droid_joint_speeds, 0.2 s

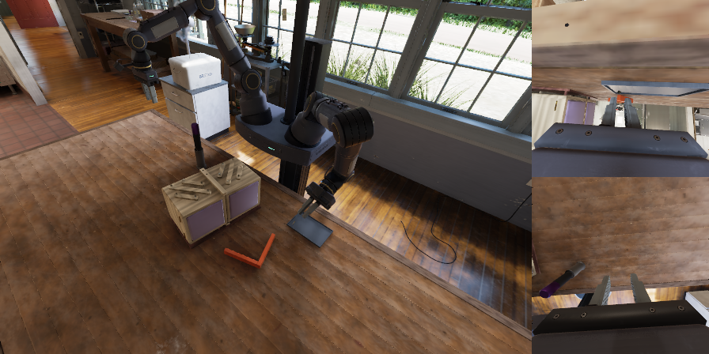R joints 20 18 3 85 -21 72 -11, 452 -399 292, 0 0 -100, 0 -100 0, 36. L joints 36 61 -37 131 119 88 -12, 335 351 35, 85 -17 -50, 20 98 1, 13. Torso joints 533. Base. Camera 900 605 725, -59 -47 -65, -65 76 5

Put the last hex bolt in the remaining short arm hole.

[0.00, 0.00, 0.00, 0.00, 0.00, 0.00, 0.00, 0.67, -0.15, 0.00, 0.15, -0.06, 0.23, -0.16, 0.07, 0.88, 0.000, 0.000, 0.000, 0.00]
